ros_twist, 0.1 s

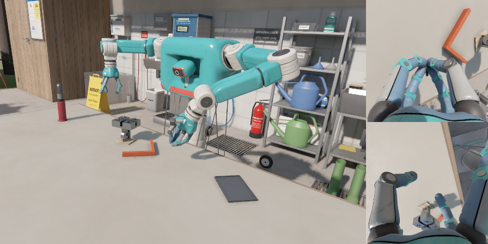R 396 -249 180, -1 0 -100, -51 86 1, 46, tips 0 -30 123, 96 0 109, 0 30 123, -96 0 109. L 441 315 95, 21 -44 -87, 71 -54 44, 6, tips 0 9 123, 10 0 123, 0 -10 123, -10 0 123. Base. Camera 1041 986 470, -66 -69 -31, -73 68 6

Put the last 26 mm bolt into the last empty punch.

right_twist: {linear: {x: 0.000, y: 0.000, z: 0.000}, angular: {x: 0.00, y: 0.00, z: 0.00}}
right_gripper: {position: 0.045}
right_thumb: {thumb_x: 0.000, thumb_y: 0.000, thumb_z: 0.000}
right_index: {index_x: 0.000, index_y: 0.000, index_z: 0.000}
right_middle: {middle_x: 0.000, middle_y: 0.000, middle_z: 0.000}
right_ring: {ring_x: 0.000, ring_y: 0.000, ring_z: 0.000}
left_twist: {linear: {x: 0.032, y: -0.220, z: 0.049}, angular: {x: -0.18, y: -0.66, z: -0.78}}
left_gripper: {position: 0.000}
left_thumb: {thumb_x: 0.000, thumb_y: 0.000, thumb_z: 0.000}
left_index: {index_x: 0.000, index_y: 0.000, index_z: 0.000}
left_middle: {middle_x: 0.000, middle_y: 0.000, middle_z: 0.000}
left_ring: {ring_x: 0.000, ring_y: 0.000, ring_z: 0.000}
cmd_vel: {linear: {x: 0.000, y: 0.000}, angular: {z: 0.00}}
